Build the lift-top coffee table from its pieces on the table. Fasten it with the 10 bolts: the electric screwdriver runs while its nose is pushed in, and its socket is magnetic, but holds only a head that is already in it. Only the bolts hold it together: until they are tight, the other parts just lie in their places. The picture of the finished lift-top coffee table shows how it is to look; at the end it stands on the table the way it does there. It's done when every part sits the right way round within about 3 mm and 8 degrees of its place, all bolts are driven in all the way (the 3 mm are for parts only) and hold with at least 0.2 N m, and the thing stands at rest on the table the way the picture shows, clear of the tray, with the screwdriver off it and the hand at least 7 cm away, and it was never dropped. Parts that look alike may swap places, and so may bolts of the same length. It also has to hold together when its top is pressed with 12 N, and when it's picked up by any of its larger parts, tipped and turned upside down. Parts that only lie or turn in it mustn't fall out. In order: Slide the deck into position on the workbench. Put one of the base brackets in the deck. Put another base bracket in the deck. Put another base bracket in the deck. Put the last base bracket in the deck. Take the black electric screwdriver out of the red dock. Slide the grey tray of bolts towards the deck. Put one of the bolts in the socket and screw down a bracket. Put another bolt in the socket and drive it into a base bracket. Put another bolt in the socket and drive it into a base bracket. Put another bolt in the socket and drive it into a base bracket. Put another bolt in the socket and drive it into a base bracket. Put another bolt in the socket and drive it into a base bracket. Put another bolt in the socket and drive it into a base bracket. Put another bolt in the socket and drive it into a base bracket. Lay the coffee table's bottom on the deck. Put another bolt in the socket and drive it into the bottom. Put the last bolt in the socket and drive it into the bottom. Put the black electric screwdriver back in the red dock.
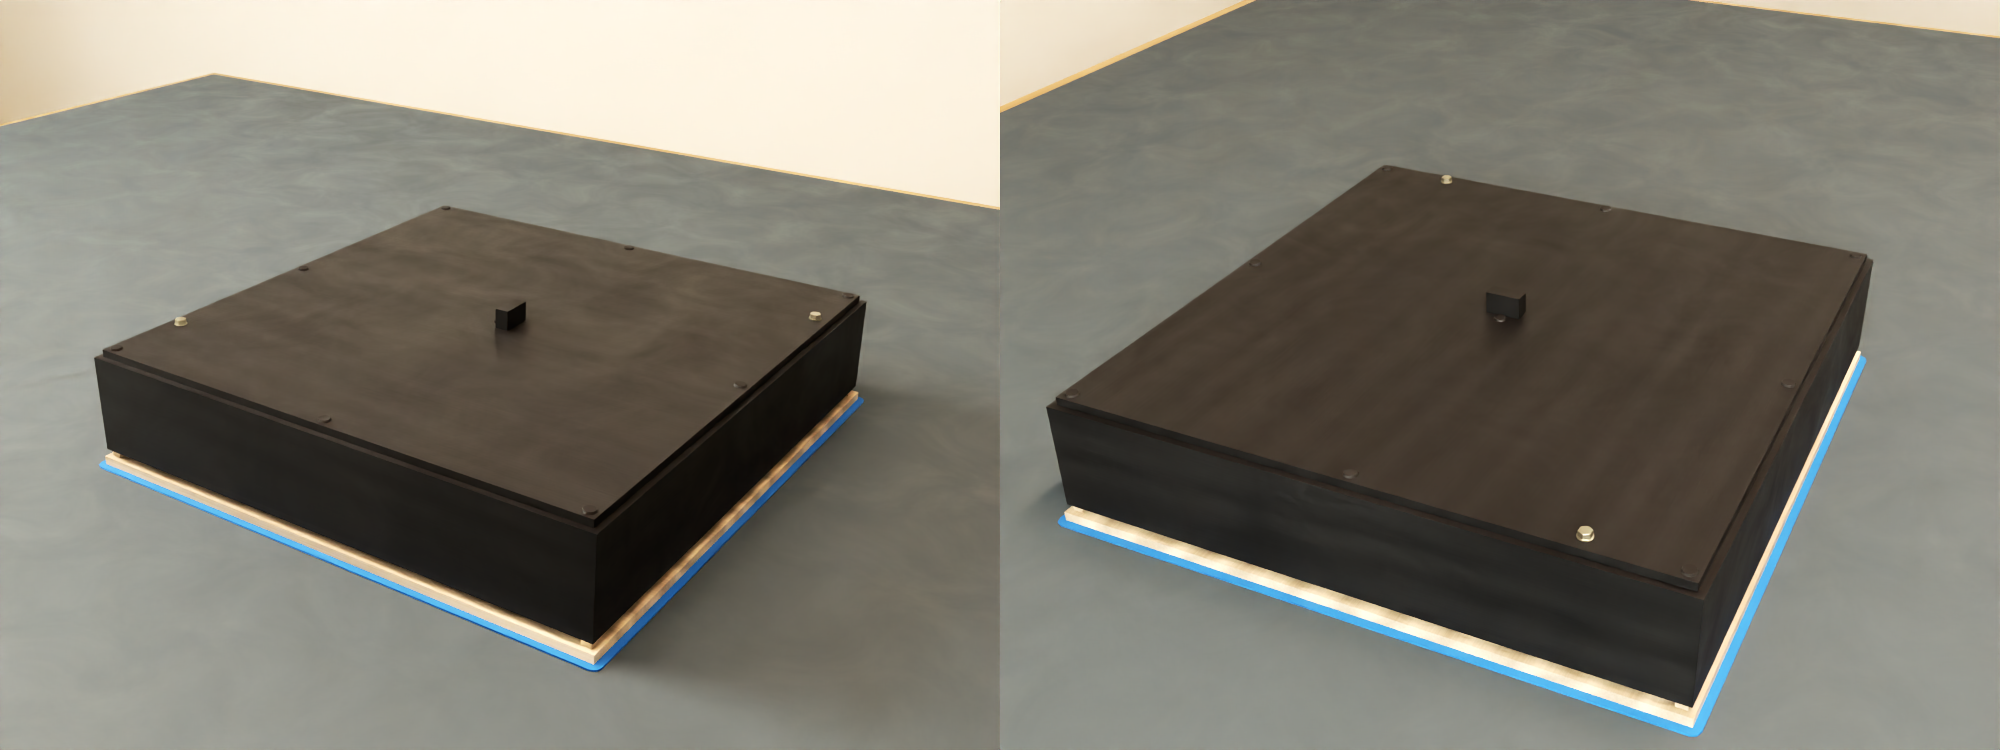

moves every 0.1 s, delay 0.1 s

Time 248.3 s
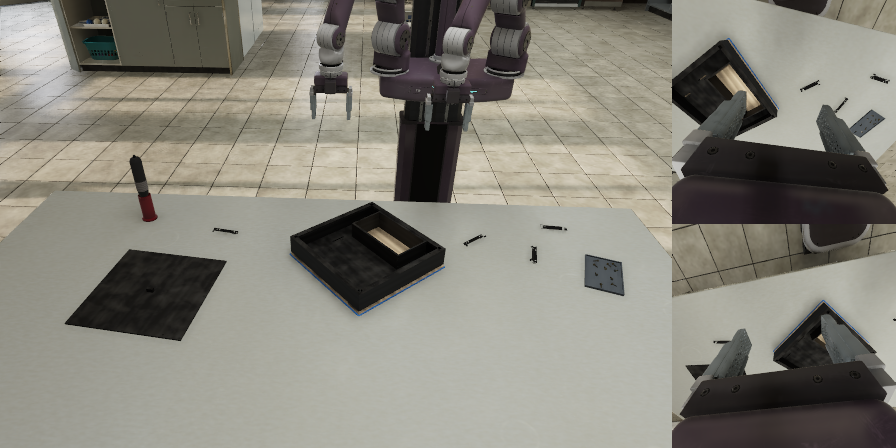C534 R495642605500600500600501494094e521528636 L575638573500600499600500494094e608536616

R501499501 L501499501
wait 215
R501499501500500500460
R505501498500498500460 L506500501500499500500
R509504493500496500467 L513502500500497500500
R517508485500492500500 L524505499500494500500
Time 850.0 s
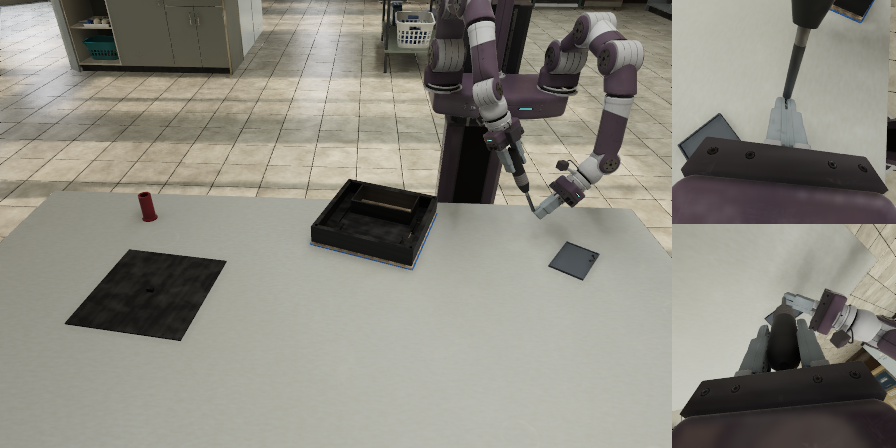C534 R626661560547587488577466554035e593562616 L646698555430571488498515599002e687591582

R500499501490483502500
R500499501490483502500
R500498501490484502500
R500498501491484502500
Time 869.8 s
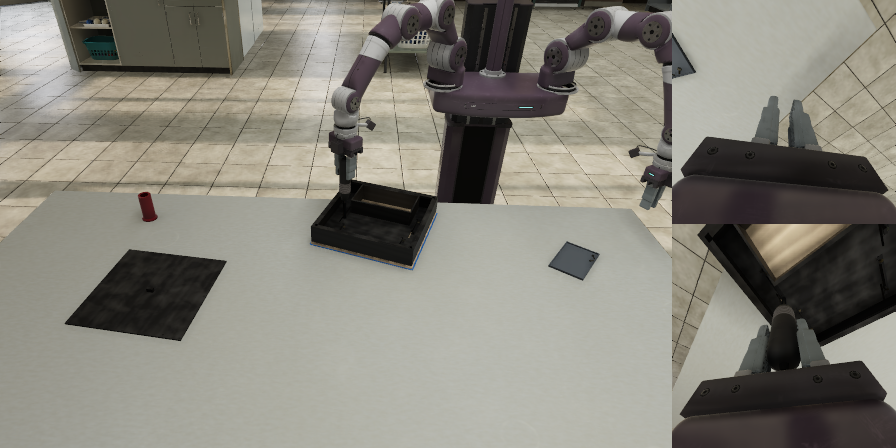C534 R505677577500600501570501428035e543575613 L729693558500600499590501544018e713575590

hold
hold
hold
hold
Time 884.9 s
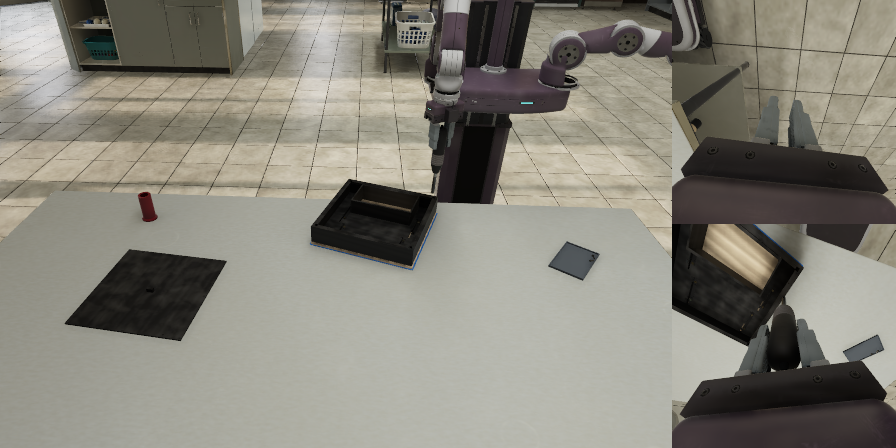C534 R572651573499600500593501538035e581546622 L806700610499600500598501482018e756597626

B492464500
B490454500
B489447499
B487440499
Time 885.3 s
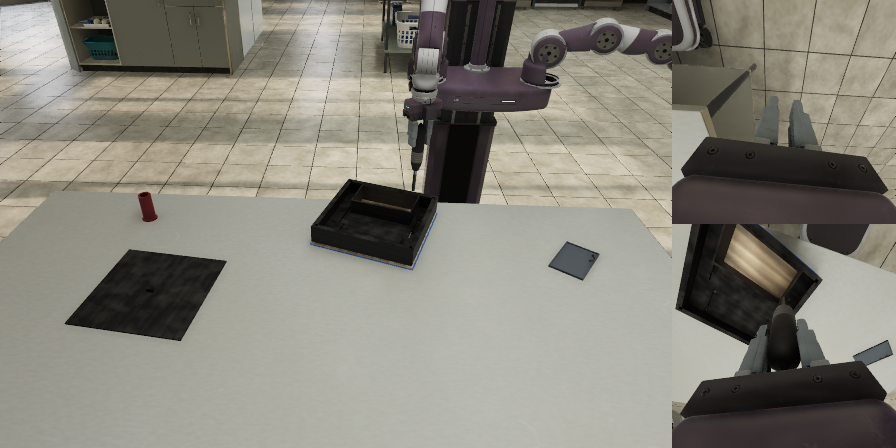C534 R552651579499600500593501538035e561546628 L787700615500600500598500482018e737596632

B486435499
B485432500
B485431500
B485430500
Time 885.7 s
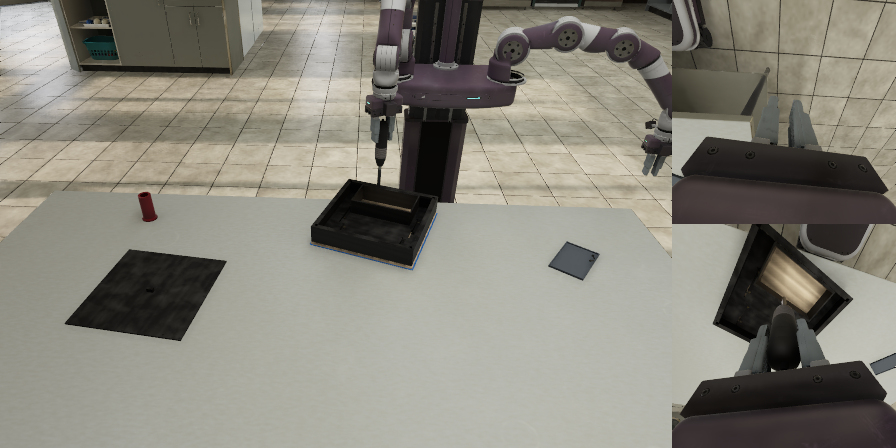C534 R529651585499600500593501538035e542546633 L763700622500600500598500482018e717596637

B485433499
B486436499
B487441500
B489448500
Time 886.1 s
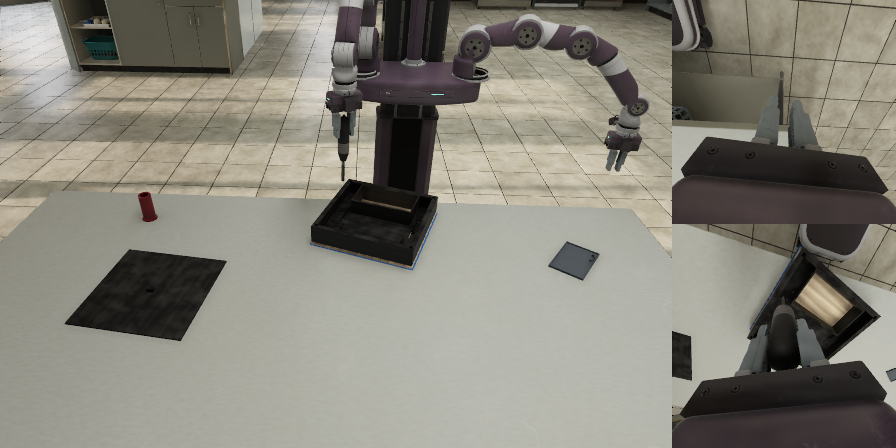C534 R501651593499600500593501538035e514546642 L736700629500600500598500481018e689597645

B491457500
B493467500
B495476500
B497487499
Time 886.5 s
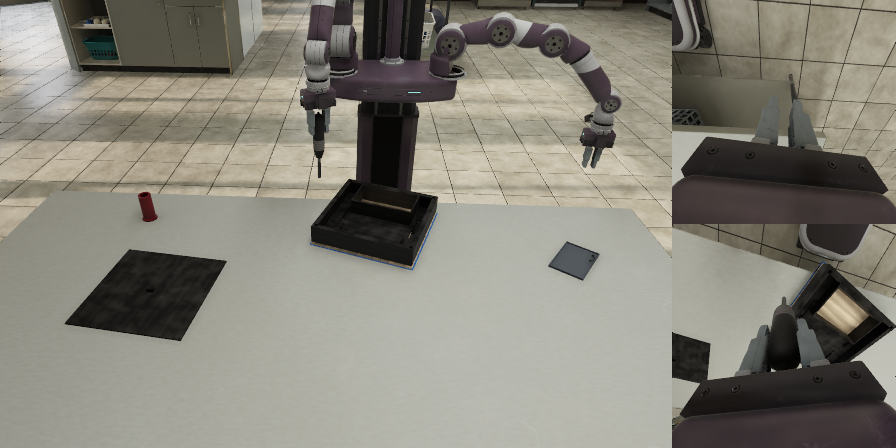C534 R483651598499600500593501538035e494546647 L718699634500600500598500481018e669597651

B499496498
B500500494
B501500488
B502499480
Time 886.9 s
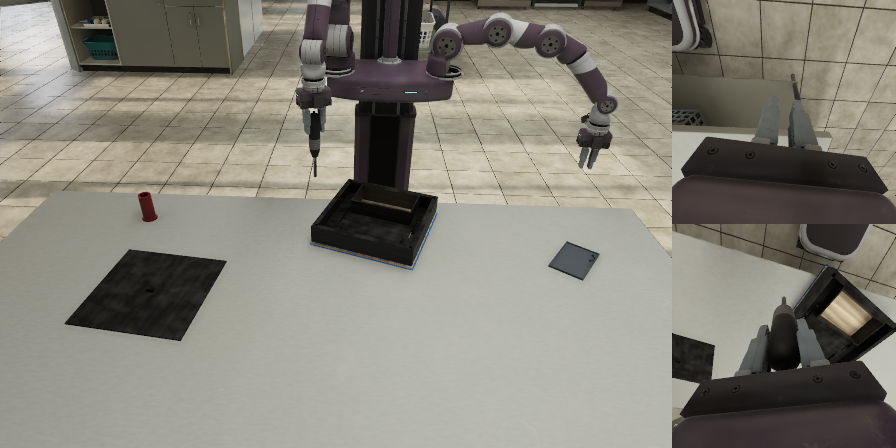C534 R482651599499600500593501536035e492546648 L717700632500600500598500480018e667597650

B502498473
B502497466
B503497460
B503497453
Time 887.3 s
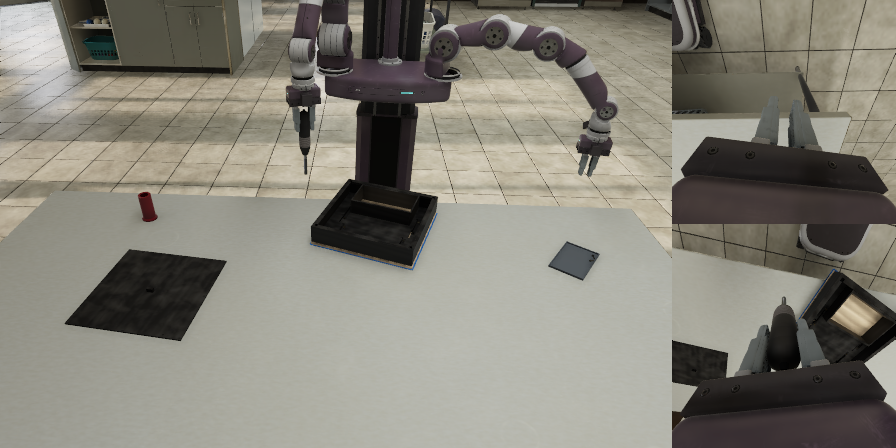C534 R471651605499600500596501527035e486546653 L709700615500600500596500471018e661597637

B504497447
B504496442
B504495437
B504495431
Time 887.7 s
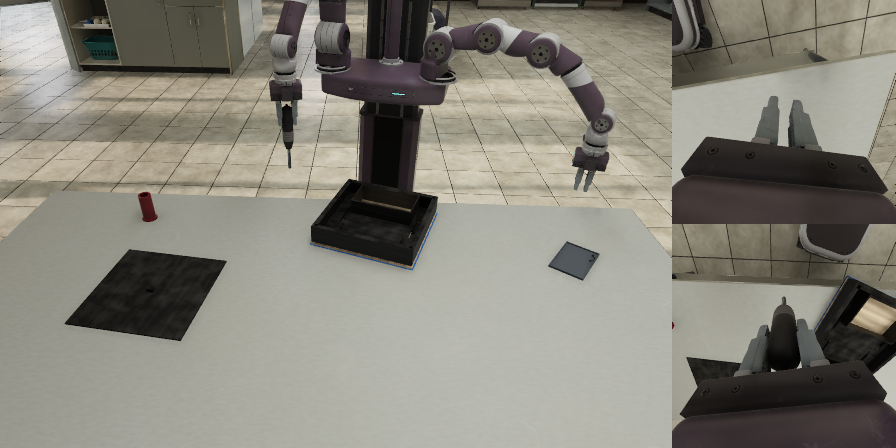C534 R456651617499600500599501511035e479546662 L692700588500600500589500455018e648597618

B505495426
B505494424
B505494421
B505494417
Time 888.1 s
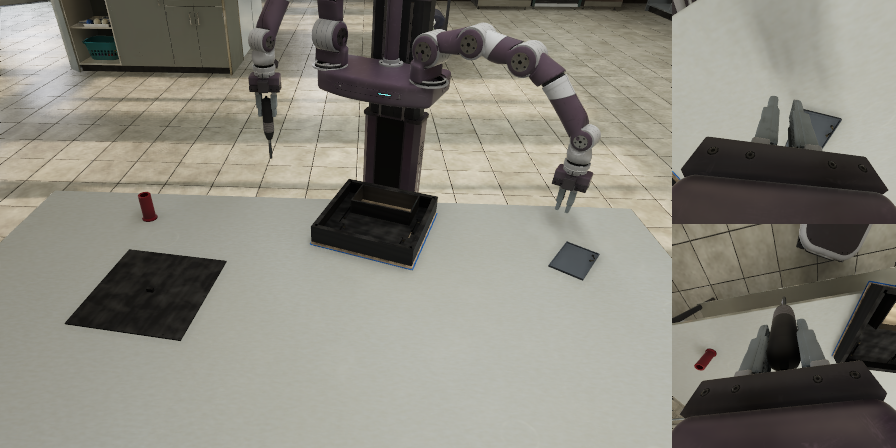C534 R441651634499600501600501492035e473546672 L667700561500600500579500439018e632597601

B506494414
B506493412
B506493412
B505493411
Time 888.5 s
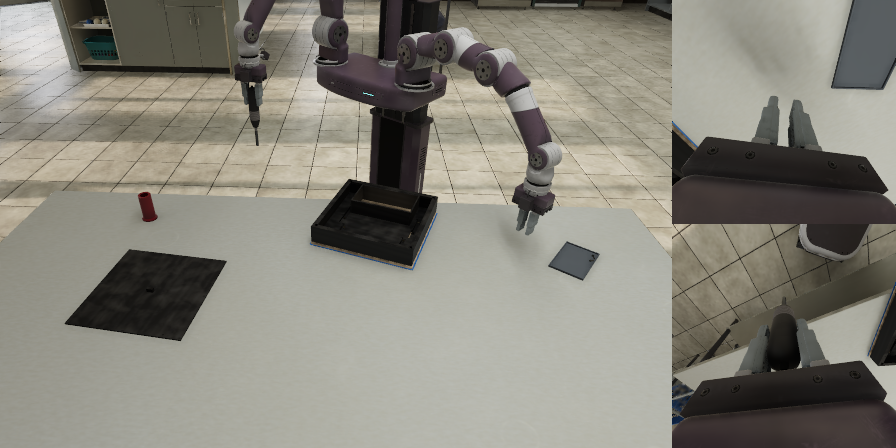C534 R427651661499600501595501468035e467546689 L627700534500600500562500421018e604597581

B505494411
B506494411
B506494414
B506493414
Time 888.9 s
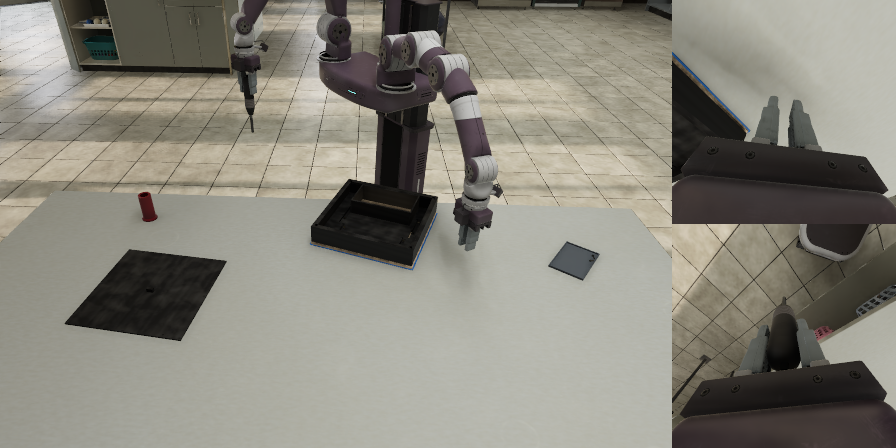C534 R419651690499600501583501445035e465546708 L581700517500600500540500408018e571597569

B505493417
B505494421
B505495424
B505495427
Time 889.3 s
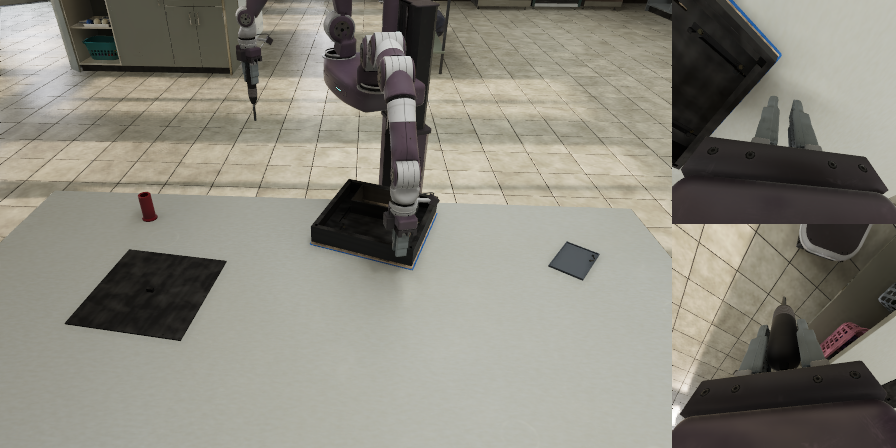C534 R419651719500600501568501426035e468546725 L535700512500600500517500401018e537597565

B504495432
B504495436
B504496443
B504496447
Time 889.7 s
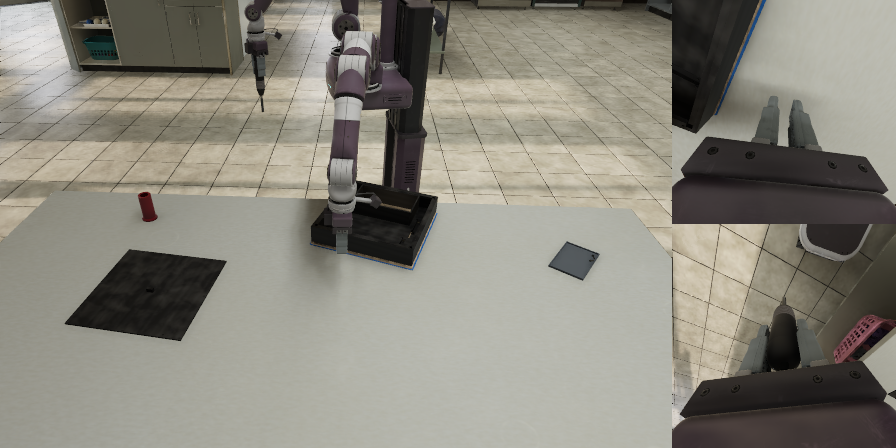C534 R424651741500600501552501415035e474546739 L498700516500600500498500400018e510597568

B503497454
B502497459
B502497466
B502498473
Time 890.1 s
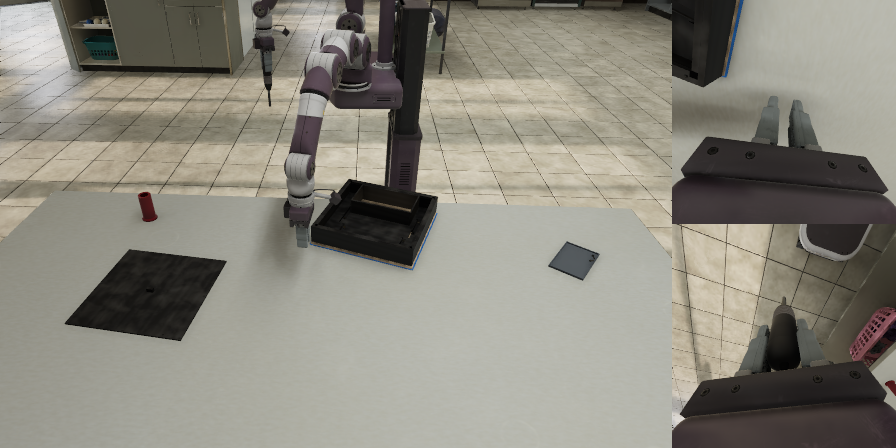C534 R431651757500600501540501408035e480546749 L472700523500600500484500401018e488597574

B502499480
B501499487
hold
B504502499
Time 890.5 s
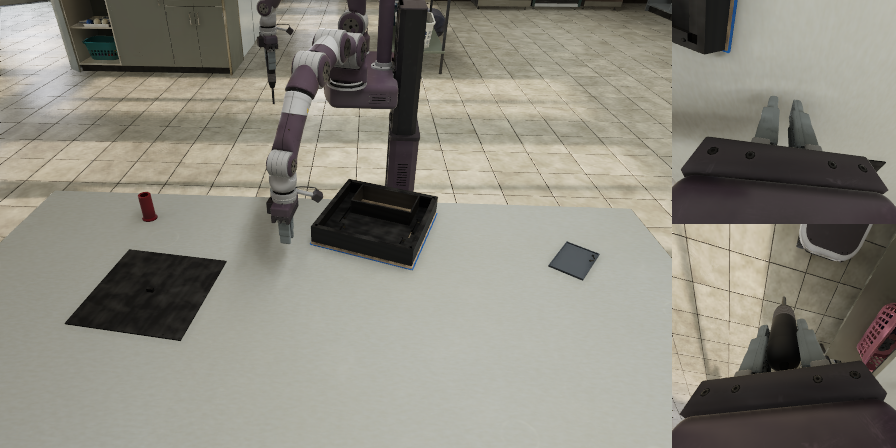C534 R432651761500600501536501407035e482546751 L465700526500600500480500402018e482597576

B512505500
B522509500
B532512500
B540516500
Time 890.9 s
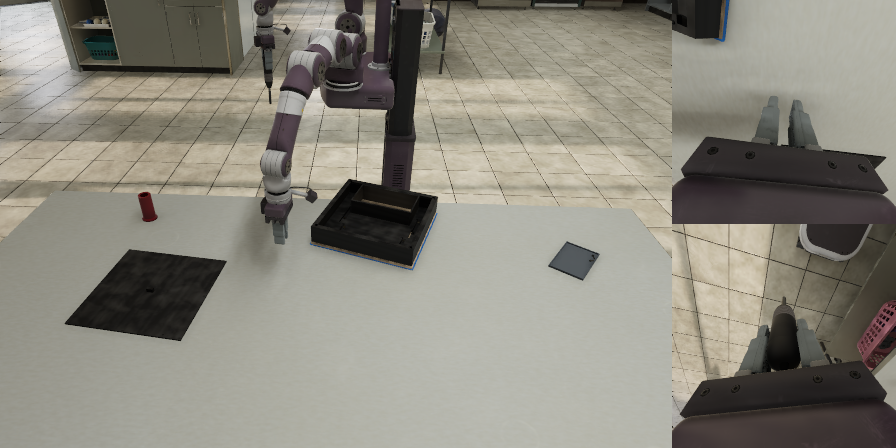C534 R428650760500600501536501407035e477546750 L459699525499600500480500402018e478597575

B548519500
B554522500
B560524500
B564525500
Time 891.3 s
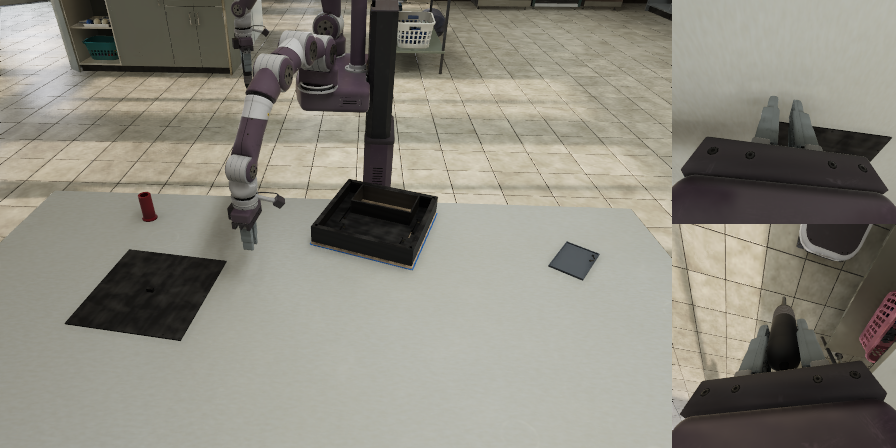C534 R406651753500600501536501407035e458546744 L438700518500600500480500402018e458597569

B566526500
B566526500
B566526500
B563525500
